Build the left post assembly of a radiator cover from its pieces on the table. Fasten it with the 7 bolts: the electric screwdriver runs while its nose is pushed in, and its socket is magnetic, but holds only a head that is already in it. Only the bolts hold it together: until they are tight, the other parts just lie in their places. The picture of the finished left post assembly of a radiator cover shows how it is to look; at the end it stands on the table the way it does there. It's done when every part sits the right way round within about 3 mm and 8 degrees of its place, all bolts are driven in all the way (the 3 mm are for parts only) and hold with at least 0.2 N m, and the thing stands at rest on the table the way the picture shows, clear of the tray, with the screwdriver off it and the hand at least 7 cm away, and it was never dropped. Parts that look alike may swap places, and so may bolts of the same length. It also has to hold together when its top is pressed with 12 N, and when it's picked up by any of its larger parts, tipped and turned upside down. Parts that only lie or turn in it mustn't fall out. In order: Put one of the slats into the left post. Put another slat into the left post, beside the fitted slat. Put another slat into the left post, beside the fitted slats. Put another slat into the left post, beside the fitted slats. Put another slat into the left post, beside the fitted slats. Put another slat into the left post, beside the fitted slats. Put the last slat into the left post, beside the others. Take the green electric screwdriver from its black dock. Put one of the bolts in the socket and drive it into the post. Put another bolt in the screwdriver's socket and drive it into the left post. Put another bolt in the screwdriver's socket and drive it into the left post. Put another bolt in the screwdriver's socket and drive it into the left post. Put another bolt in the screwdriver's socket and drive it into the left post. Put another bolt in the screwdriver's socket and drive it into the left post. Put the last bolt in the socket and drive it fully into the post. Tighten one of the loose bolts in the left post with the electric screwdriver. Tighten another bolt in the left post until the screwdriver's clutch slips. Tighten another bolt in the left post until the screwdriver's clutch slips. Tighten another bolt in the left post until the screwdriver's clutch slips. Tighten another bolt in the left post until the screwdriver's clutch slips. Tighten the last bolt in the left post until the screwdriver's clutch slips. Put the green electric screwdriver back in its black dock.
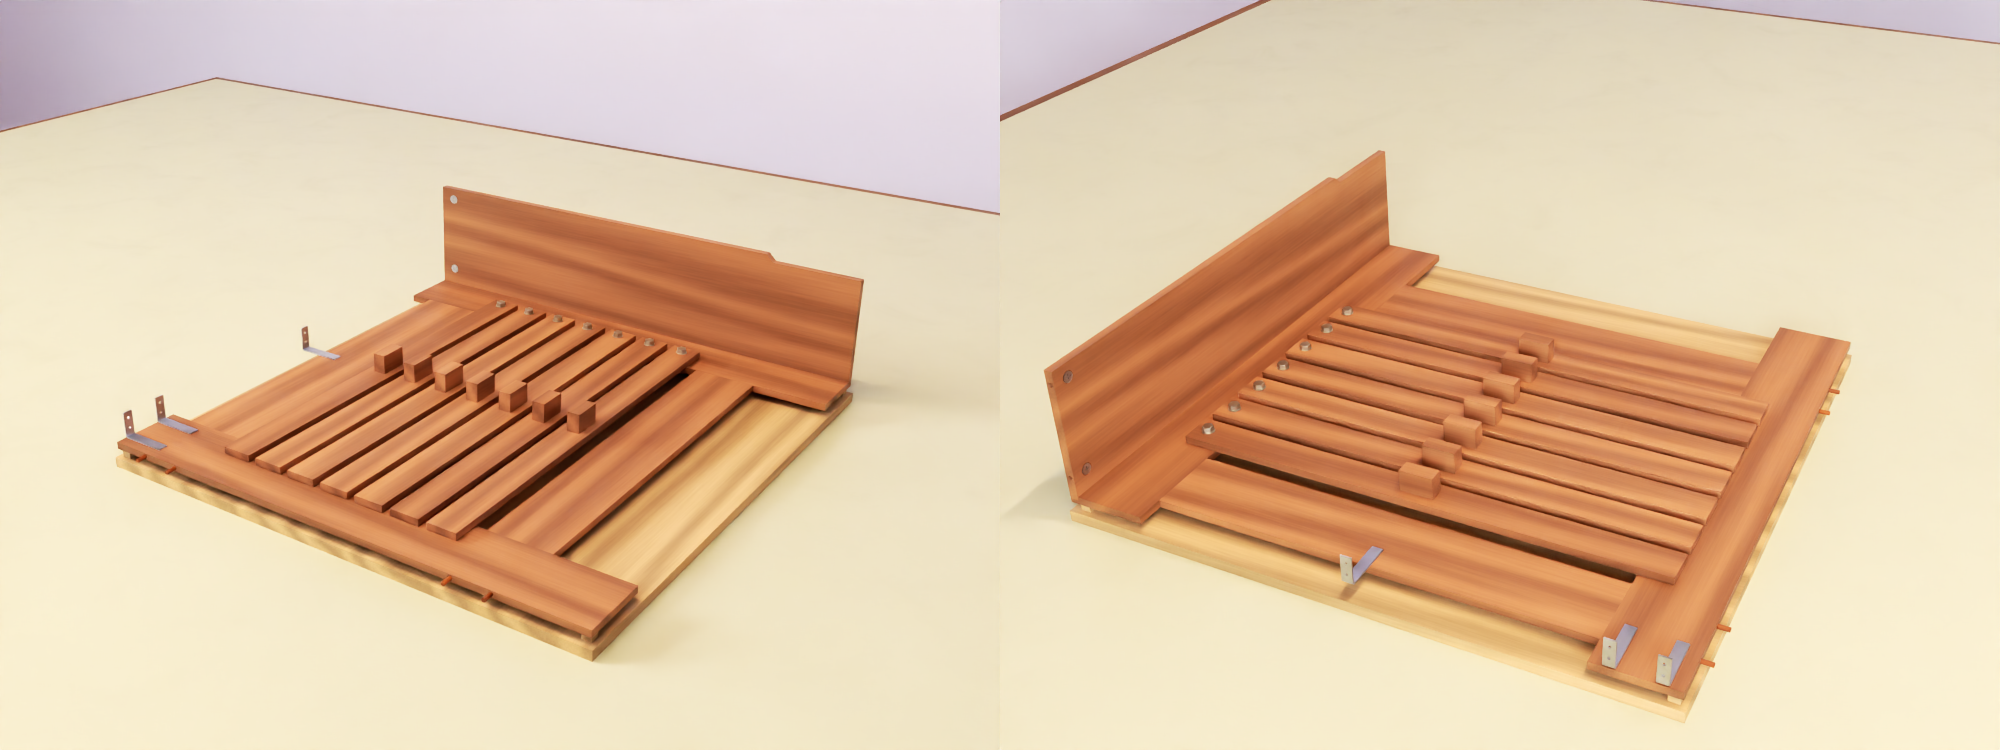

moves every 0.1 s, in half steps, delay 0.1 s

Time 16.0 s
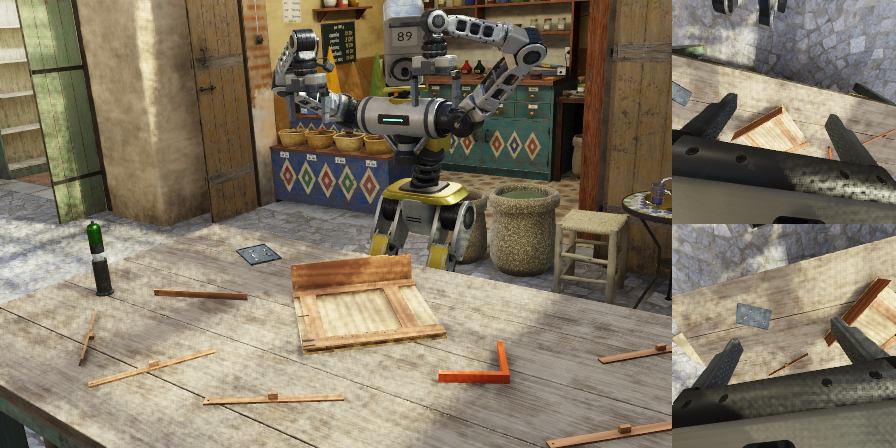C517 R477569708500600500579500439110e458546770 L563562691500600499579500439110e629527709

R496530534e466496542
R491540549e459494556
R487548557e460492568
R486554565
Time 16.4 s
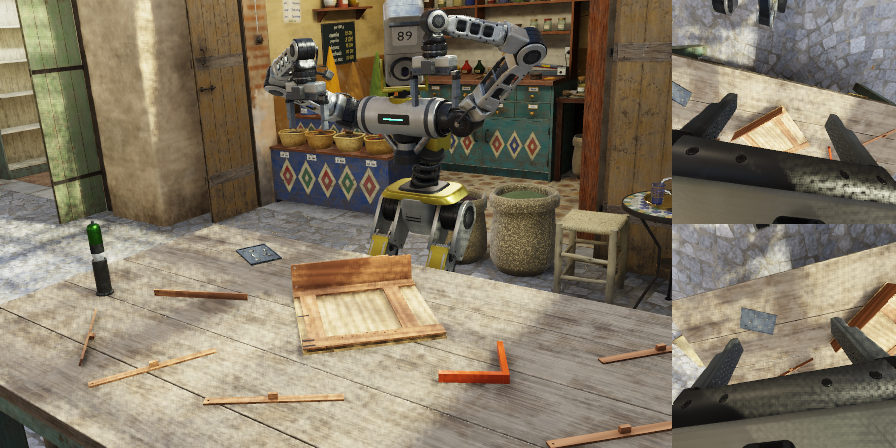C517 R475577716500600500579500439110e452546778 L563562691500600499579500439110e630527709

R484558571e456520571
R486566575
R490568575
R490564575
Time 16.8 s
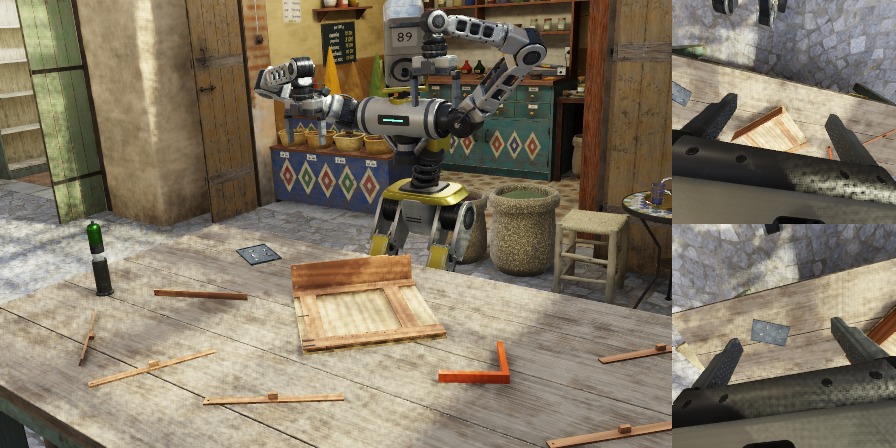C517 R473590732500600500579500439110e442549794 L563562691500600499579500439110e629528709

R486562575
R486562573
R486566567e482534567
R487574559
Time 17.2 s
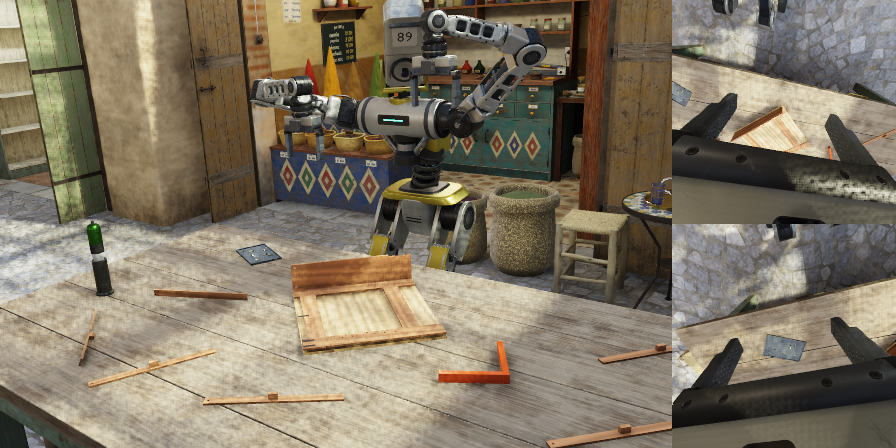C517 R469607750500600500579500439110e434560813 L563561691500600499579500439110e629527709

R491580547
R496584528
R499582512
R500574504
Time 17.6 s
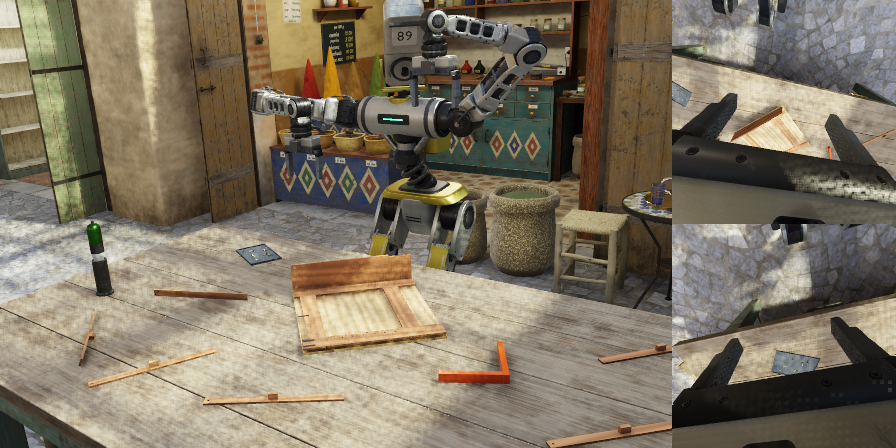C517 R468623757500600500579500439110e433567820 L563562691500600499579500439110e630527709

R498556502
R498528500
hold
hold
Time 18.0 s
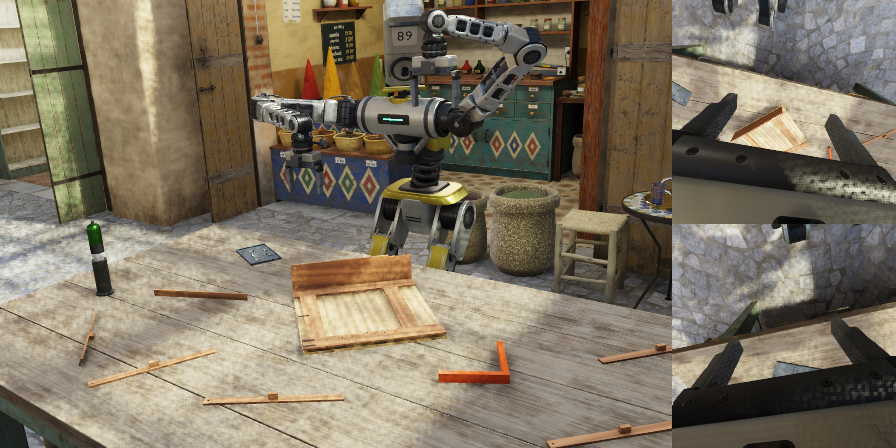C517 R468633757500600500579500439110e432572820 L563562691500600499579500439110e630527709

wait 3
L498500500500498502500
L496500502502496506500
L492502504505494510500
L486500507507490516500
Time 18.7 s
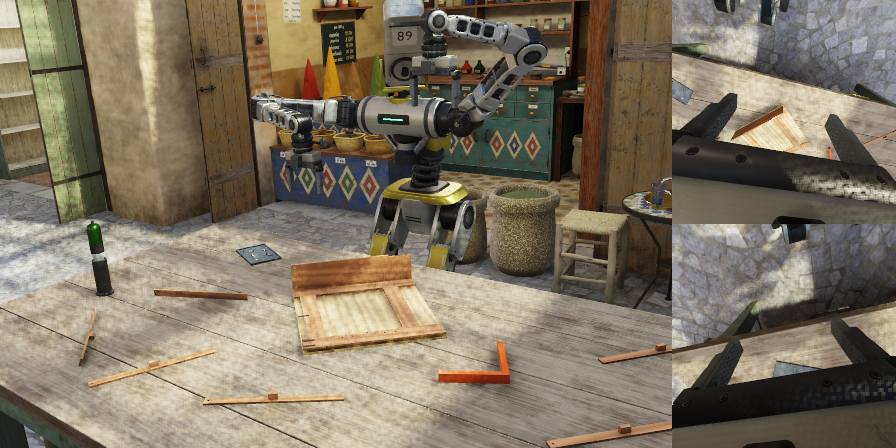C517 R468632757500600500579500439110e432572820 L562562691498600500580502440110e630528709

L480498509511486521500e518510507
L477496511514482527500
L473492512516478531500e526518505
L469488512522474537500e528520504
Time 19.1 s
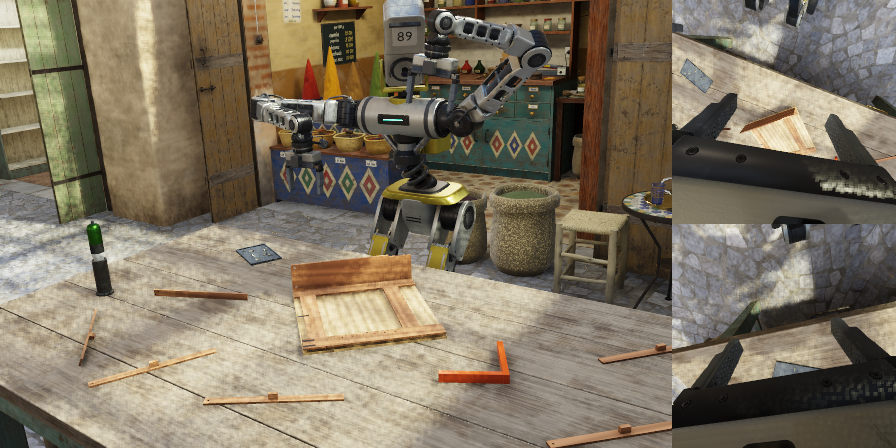C517 R468632757500600500579500439110e432572820 L558561693482598506584519450110e634530710

L463480514526472541500
L461468514531468544500e534530502
L459458512537466548500e534532506
L461446510545464552500
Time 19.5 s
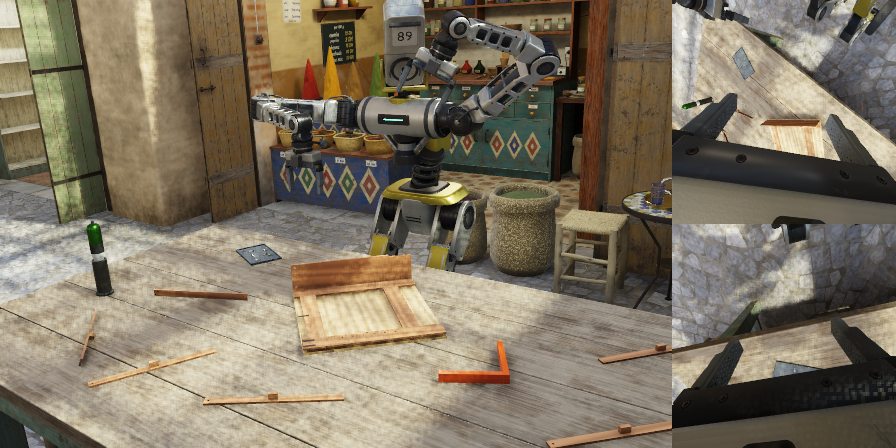C517 R468632757500600500579500439110e432572820 L549555696446582518580557480110e642537711

L464434506553464553500e534544498
L470422498561464555500
L477412489569466554500e530550496
L489404479577468554500
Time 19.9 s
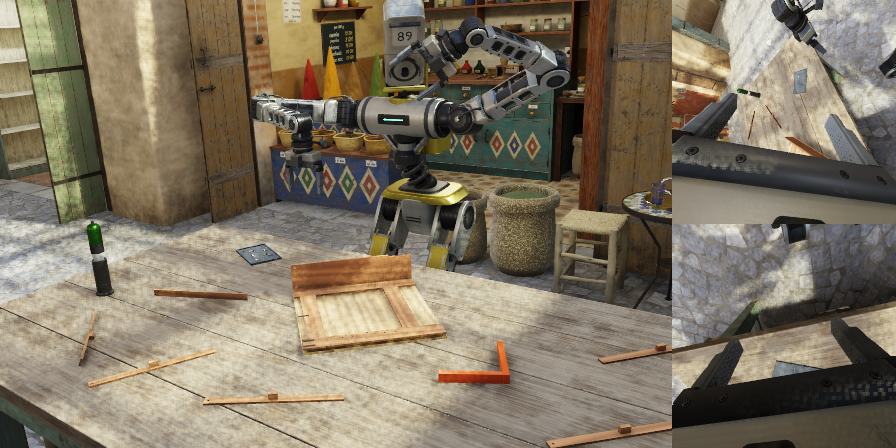C517 R468632757500600500579500439110e432572820 L542542697417549526554581523110e648545710

R500500500 L498402466585472555500e524556491
L511406453591476555500
L523414439599482552500
L528426426605488550500e507562482
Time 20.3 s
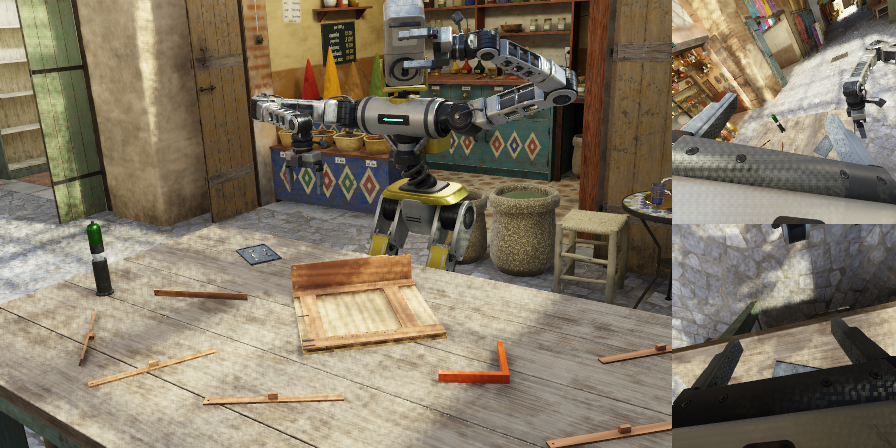C517 R468632757500600500579500439110e432572820 L542521690402494519512560579110e653557708

L529448416609494548500
L529470408613500546500
L521496405617508541500
L507524409616512537500
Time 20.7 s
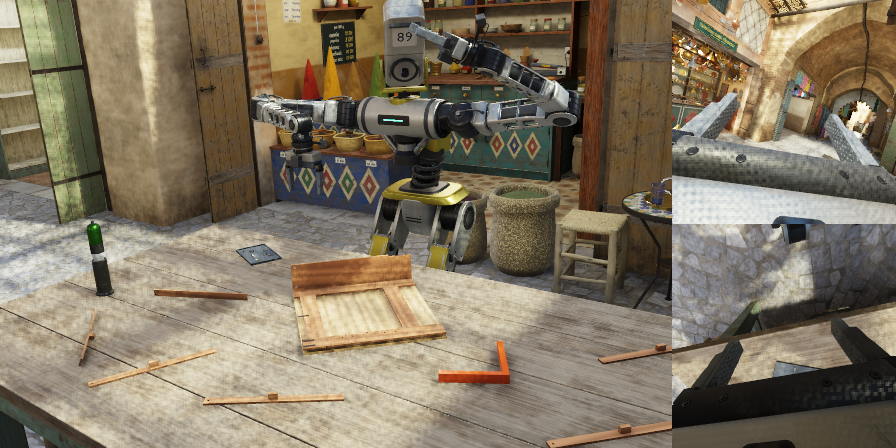C517 R468632757500600500579500439110e432572820 L548509672412454491499482598110e653571703

L489552418616514531500
L470576432616518525500e468546464
L451596451613520518500
L438618469611518508500e460532464
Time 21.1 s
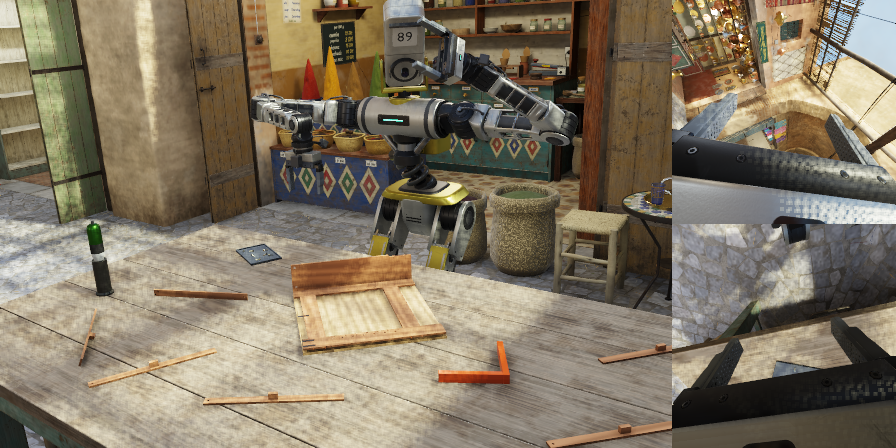C517 R468632757500600500579500439110e432572820 L547519654420457458522414547110e648582696

L428634494608516498500e458524466
L427648516603514486500e456516466
L430658538597512476500e456510468
L443664555588508465500e456506470
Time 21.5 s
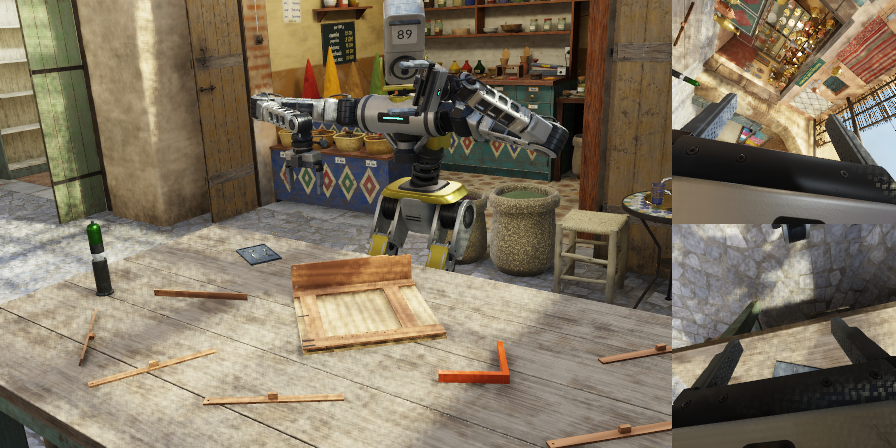C517 R468633757500600500579500439110e432572820 L531548652414498448523409465110e639588689

L460660568580504457500e458498474
L482652575569500452500e461494476
L502638576557498449500e465492480
L518622573547496447500e467492482
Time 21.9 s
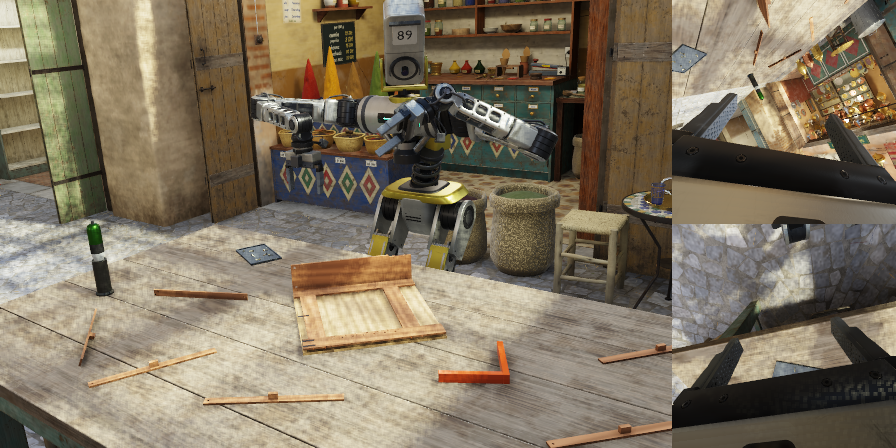C517 R468633757500600500579500439110e432572820 L522583667421551466499444417110e630588683

L530606570541496448500e469488484
L542590566533494448500e471488486
L547574557527494450500e473486488
L551560549521496455500
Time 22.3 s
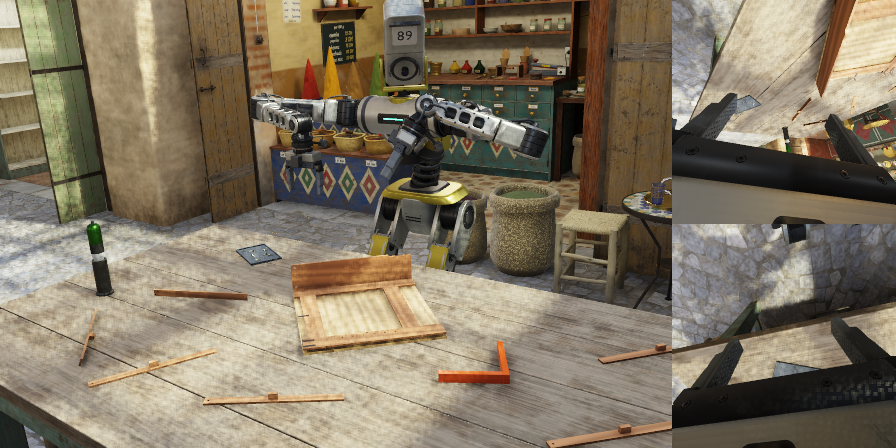C517 R468632757500600500579500439110e432571820 L529609684453588487486479403110e621585679

L550546539516496457500e477488491
Re500502500 L548534533512496461500
L546526527508496465500e484488493
L539520522506496472500
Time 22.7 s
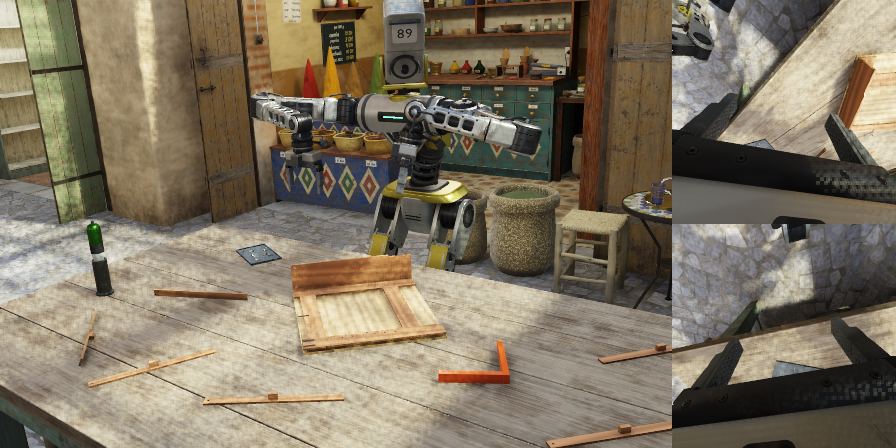C517 R468632757500600500579500439110e432571820 L539618691480598496485493401110e618584677

L531512514503496478500
L523510511501498484500e492490496
L514504505501500490500
L508500504502500494500
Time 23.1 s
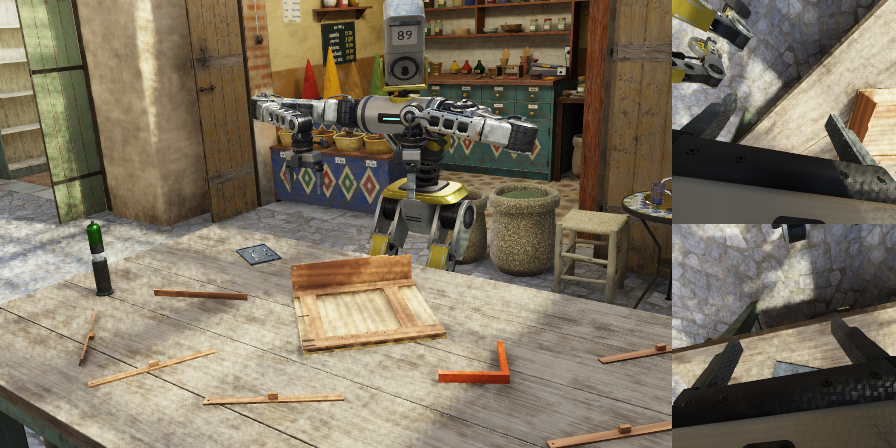C517 R468633757500600500579500439110e432572820 L546622695497600499487498401110e616582677

hold
hold
hold
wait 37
R500500502 L498500500 B500500497
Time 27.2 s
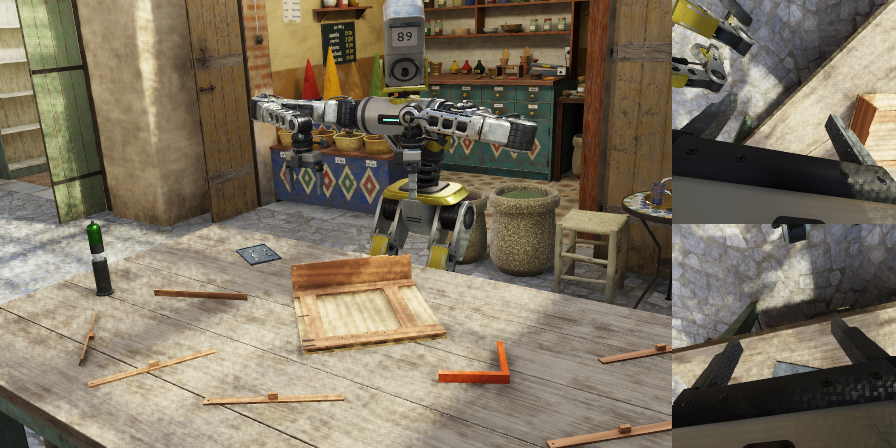C517 R468632757500600500579500439110e432572820 L547622696500600499487499401110e615581676

R498500506500502500500 L494500500500502500500 B500500491
R497500510500504500500 L488500501500504500500 B500500485
R495500514500504500500 L484500501500504500500 B500500480
R493500517500504500500 L484500503500504500500 B500500474
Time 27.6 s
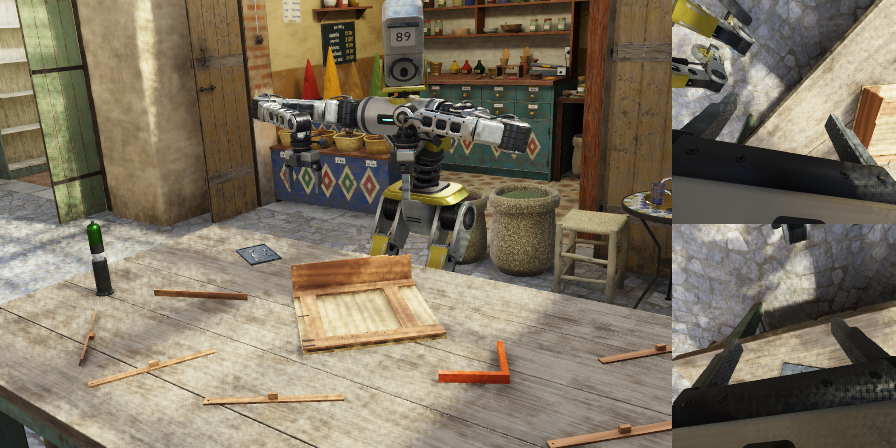C517 R467632762500600500576500435110e433573824 L542622696500600499482499402110e611581675

R494500517500506500500 L484500504500506500500 B500500468
R496500517500506500500 L484500504 B500500463
R496500515500504500500 L484500504500504500500 B500500458
R497500515500504500500 L485500505500506500500 B500500453
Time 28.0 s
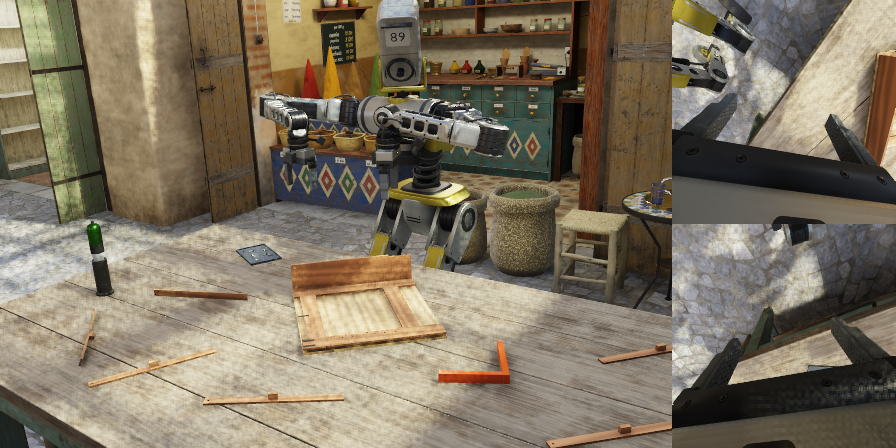C517 R463632775500600500566500425110e438573840 L529622699500600500469500405110e596582670

R497500515500504500500 L485500505 B500500449
R500500515500504500500 L487500505498504500500 B500500444
R500500515500504500500 L487500504498504501500 B500500440
R500500513500504500500 L487500506500504500500 B500500436
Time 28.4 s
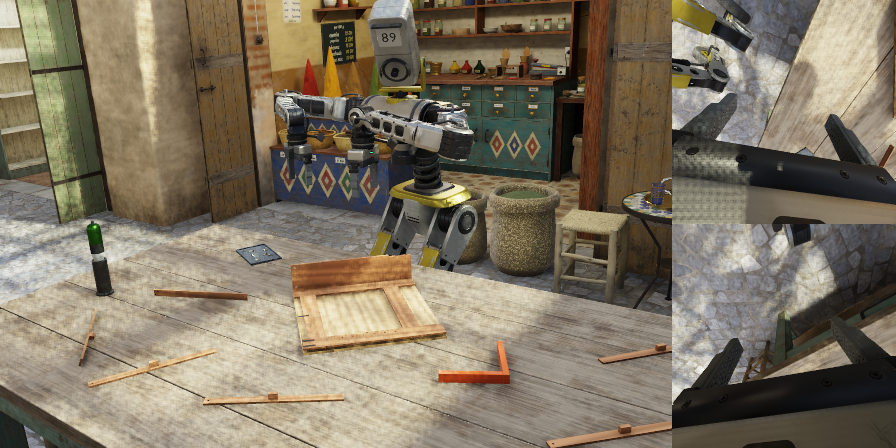C517 R462632794500600500551500414110e448574862 L511622707500600499450499413110e572582666

R501500513500504500500 L490500506500504500500 B500500432
R501500513500504500500 L490500507500504500500 B500500429
R501500511500504500500 L492500506 B500500426
R502500508 L494500506500502500500 B500500423
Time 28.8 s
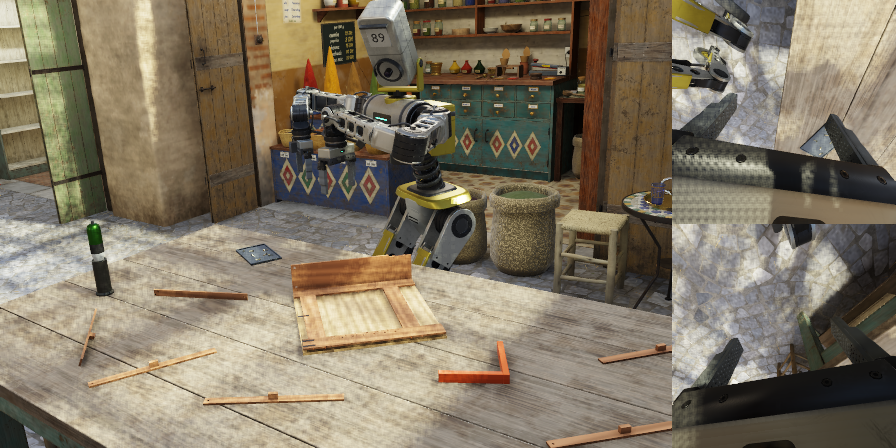C517 R465632817500600500528500404110e468575886 L492622720500600499431499428110e543582666

R503500508500502500500 L495500506501504502500 B500500421
R503500508 L495500506 B500500419
R502500506500502500500 L497500505500502500500 B500500418
R503500506 L497500506 B500500417
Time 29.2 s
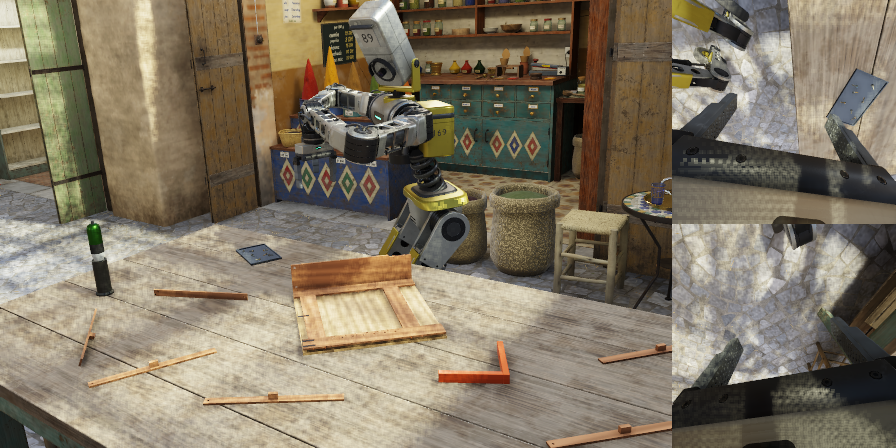C517 R475632840500600499502499400110e495575907 L476622740499600500414499448110e511582675

R502500504501502498500 B500500416
R503500502 L499500502 B500500416
R502500501 L499500502 B500500416
B500500416
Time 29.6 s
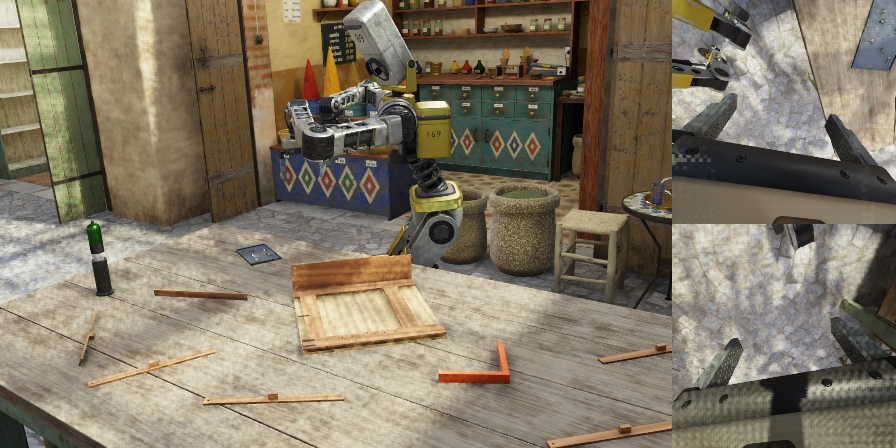C517 R491632861500600500475500403110e528576919 L465622763499600500404499472110e482582692

B500500417
R498500499 L501500498 B500500419
R497500497 L501500496 B500500421
R497500497500498500500 L500500494 B500500422
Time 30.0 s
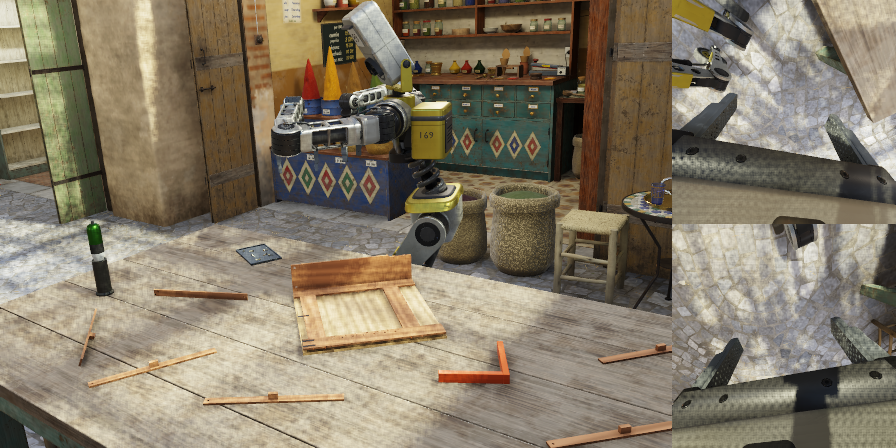C517 R510632875500600500452500412110e561576923 L461622788499600500400499498110e459582714

R495500497 L499500494 B500500425
R494500497500498500500 L501500494500498500500 B500500428
R492500497 L501500492500496500500 B500500431
R492500498500498500500 L498500490 B500500434
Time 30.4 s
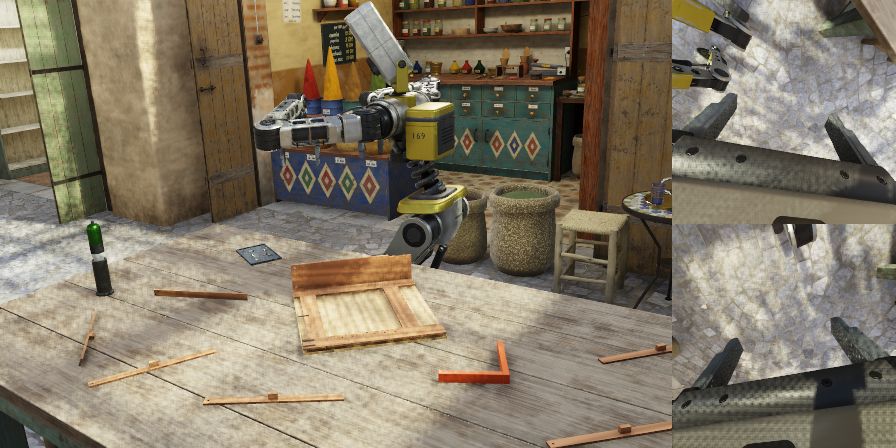C517 R532632884500600500432500426110e596575917 L463622811499600500402499521110e442582743

R492500496500496500500 L498500490500498500500 B500500438
R490500497 L497500490500496500500 B500500442
R488500497500496500500 L497500488500496500500 B500500447
R486500498500496500500 L496500486500496500500 B500500452
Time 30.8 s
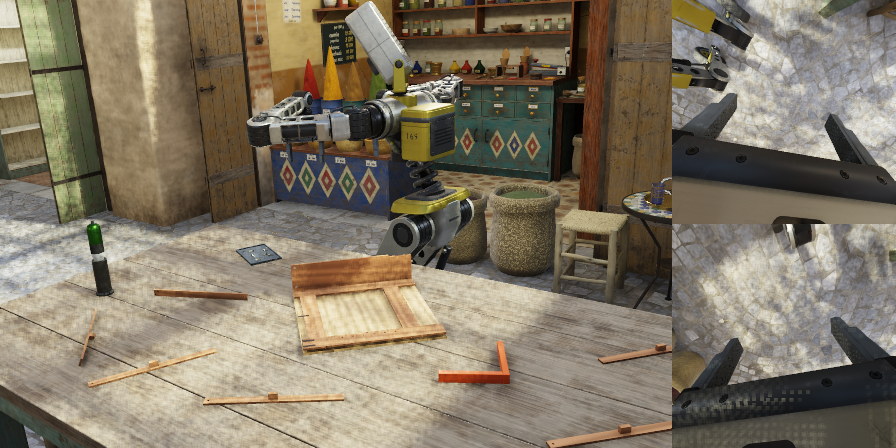C517 R546633887500600500422500438110e615575909 L467622825499600500407499537110e435582762

R485500499500496500500 L495500487500496500500 B500500456
R485500499500496500500 L495500487500496500500 B500500461
R485500498500496500500e483490507 L494500487500496500500 B500500467
R485498498500494500500 L493500485500496500500 B500500472
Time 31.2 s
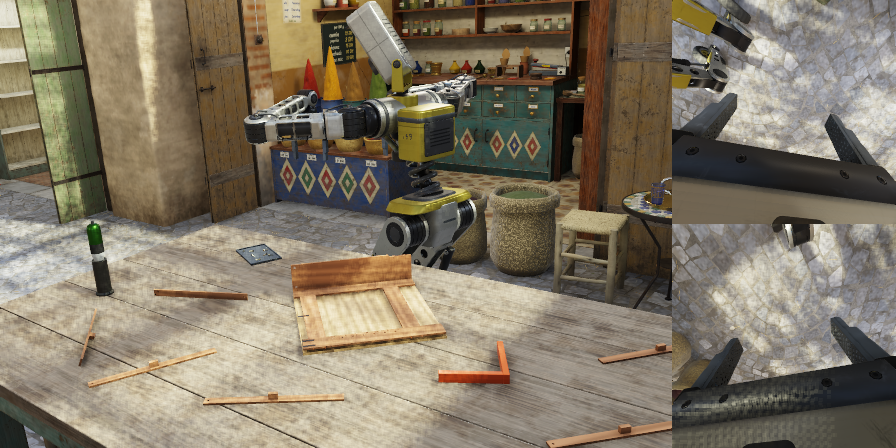C517 R554633888500600499417500445110e624574904 L470622833499600500410499544110e432582772

R485498499 L493500485500494500500 B500500478
R483500500500496500500 L493500486500494500500 B500500483
R483500500500494500500 L493500486500496500500 B500500489
R483500500500494500500 L492500484500496500500 B500500495
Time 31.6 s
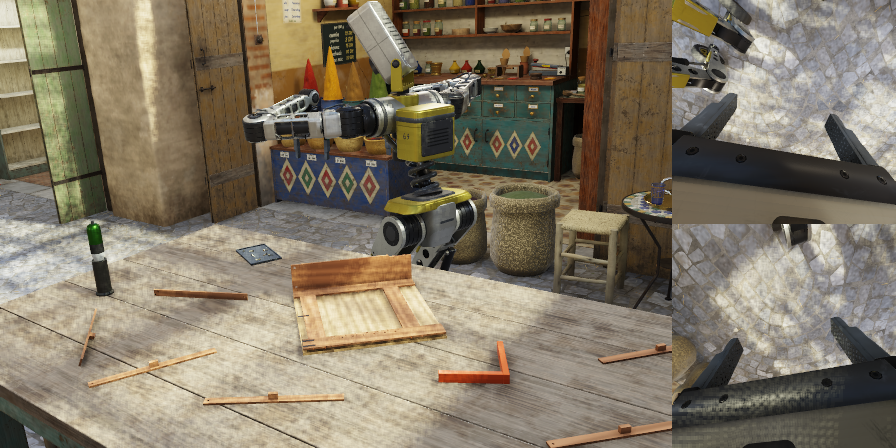C517 R557632888500600499415500447110e628573901 L471622835499600500411499546110e431582777

R483500500500496500500 L492500484500494500500
R487500499500496500500 L493500488
R493500499 L497500493500498500500
hold
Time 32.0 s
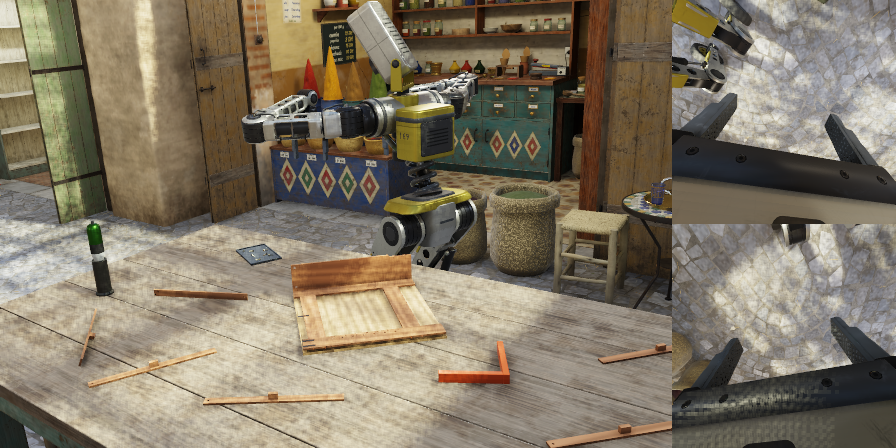C517 R554632888500600500417500444110e625572902 L470622832499600501410499544110e430582774

R498500501 L499500498
hold
hold
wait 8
B496500500
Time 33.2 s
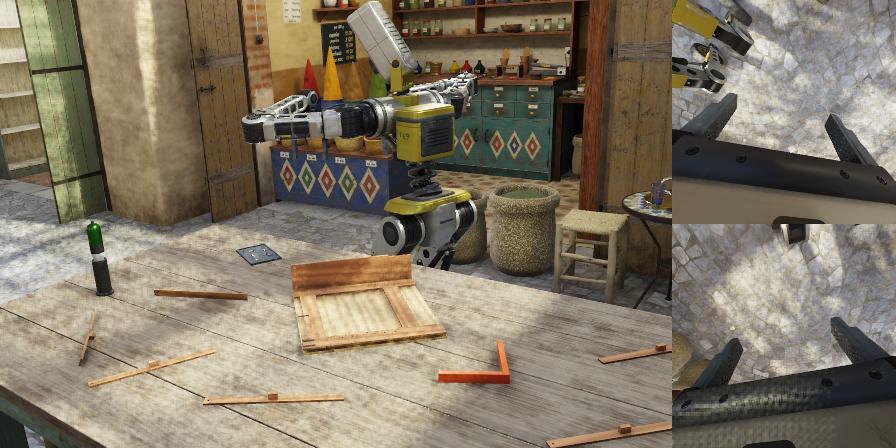C517 R554632888500600500417500444110e624572902 L470622832499600500410499544110e430582773

B489500501
R499500498 B481500502
L500498496 B473500502
B466500502
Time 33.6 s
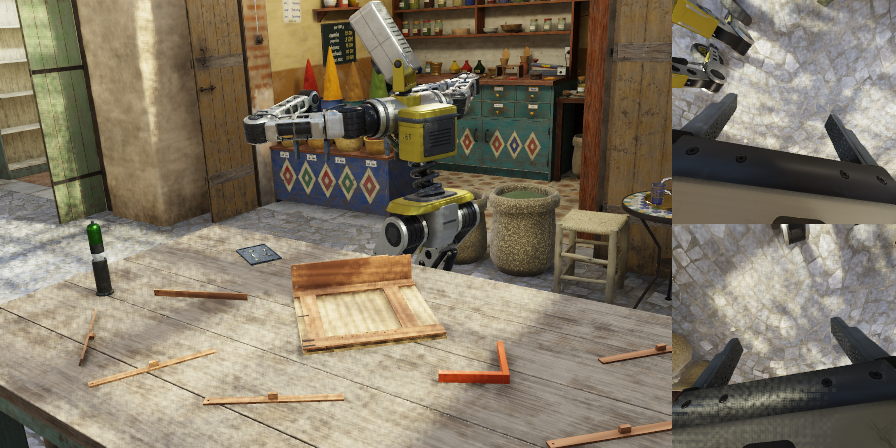C517 R556632884500600499417500444110e626572899 L472622828499600500410499543110e433582769

R499498498 B460500503
R497498499 L499500498 B454500504
R498498501500498500500 L499500496500498500500 B449500504
R500500500 B444500504
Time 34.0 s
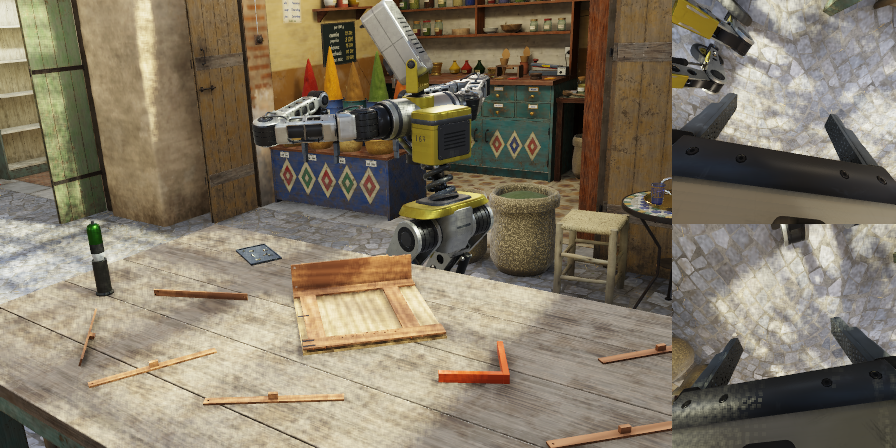C517 R565632867500600499418500443110e637572881 L483622810499600500409499542110e446582748

B440499505
R499500498 B436499505
L499500498 B433500505
B431500506
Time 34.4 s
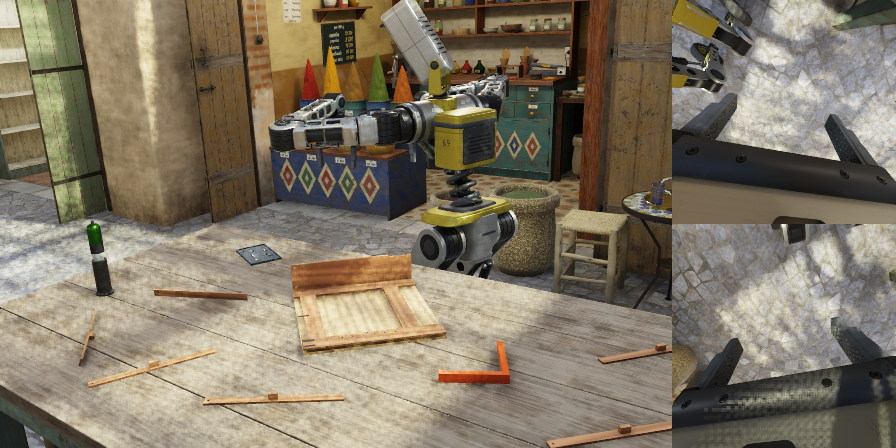C517 R578632848500600499419500441110e648572865 L496622790499600500409499541110e458582730

R497500499 L499500498 B430500506
R498500501 B430499505
B430499505
B431500506
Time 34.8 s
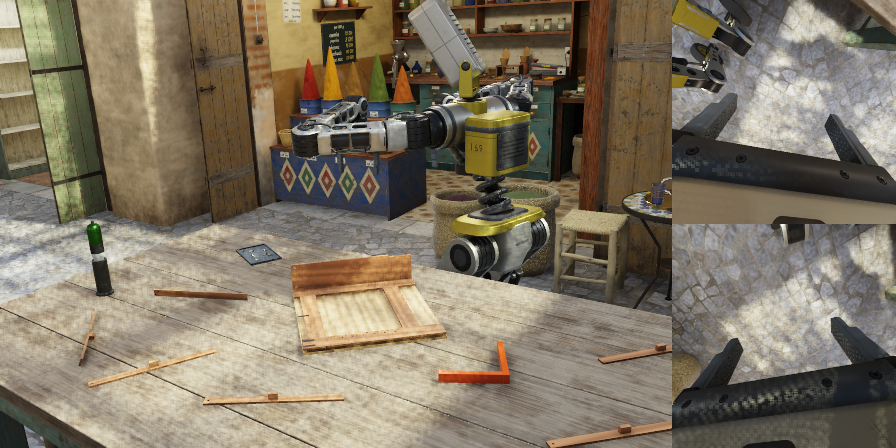C517 R594632823500600499420500440110e664572841 L514622763499600500408499539110e477582702

B433500506
B436500505
R503500501 L501500502 B439500504
B443500504
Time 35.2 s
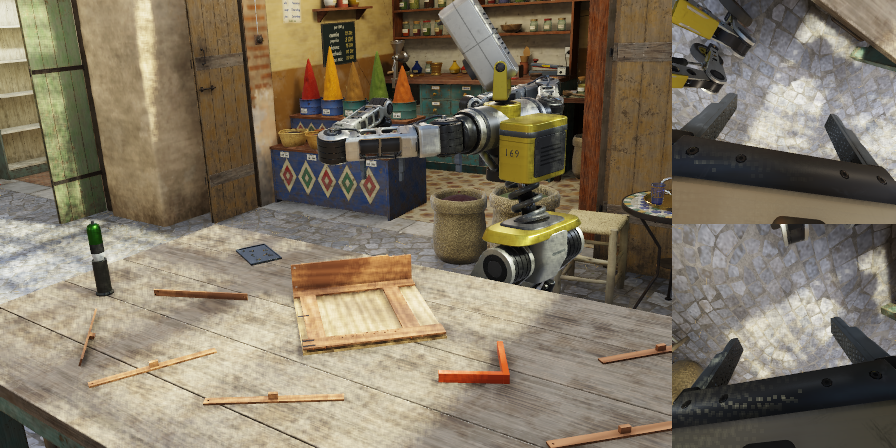C517 R611632799500600499421500438110e680572818 L531622737499600500407499537110e496582676

L501500502 B448499504
B454499504
R501502502 B460500504
B466500503
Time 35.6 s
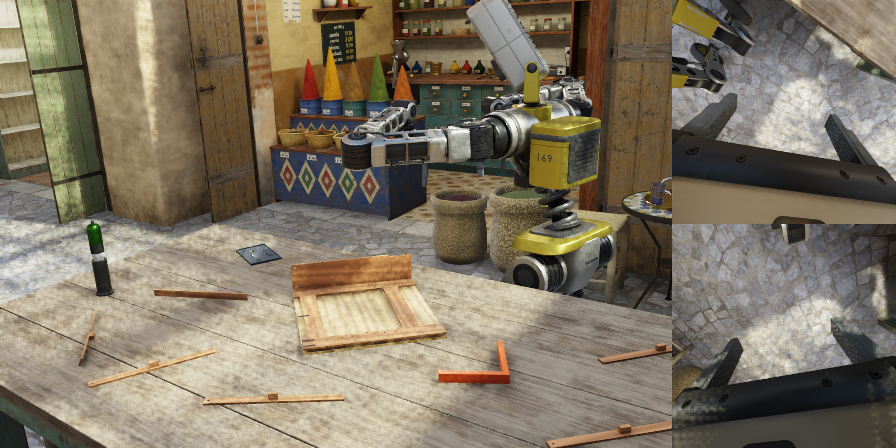C517 R624632780500600499422500438110e694572800 L545622718499600500407499536110e510582657

R500500500 B473500502
R503500501 L501500504 B480500501
R501500502500502500500 L499502504500502500500 B488500501
R501500502 L499502502 B495500501
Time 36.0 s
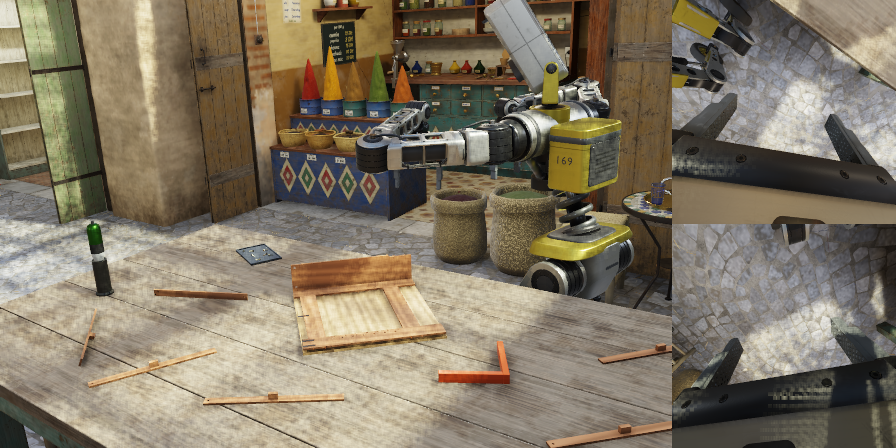C517 R632632770500600499422500437110e701572791 L553622708499600500407499536110e518582646

R498502501 B499500504
R494502500500498500500 L499500496500498500500 B500500512
R487500498500496500500 L495500485500494500500 B500500521
R478498496500494500500 L491500478500492500500 B500500530
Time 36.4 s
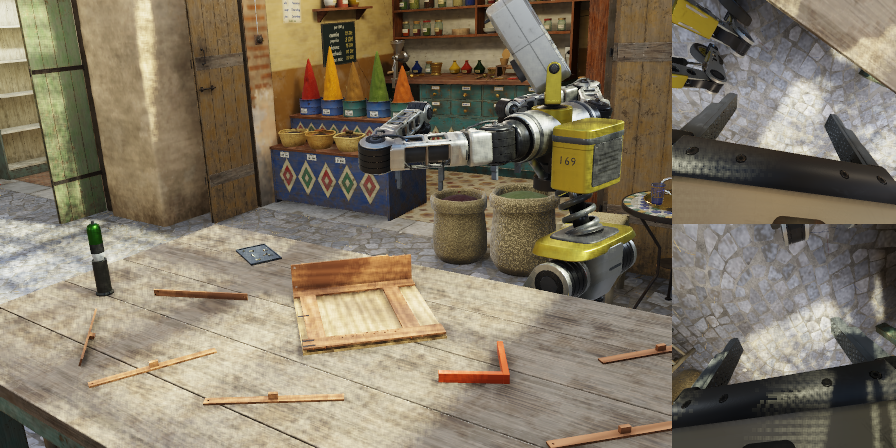C517 R631633769500600500423500436110e699572791 L553622705499600500406499534110e520582643

R474500495500492500500 L491500475500494500500 B500500539
R474500494500492500500 L494500475500494500500 B500500547
R476500493500492500500 L497500474500492500500 B499500554
R478500491500492500500 L496500476500492500500 B499500561
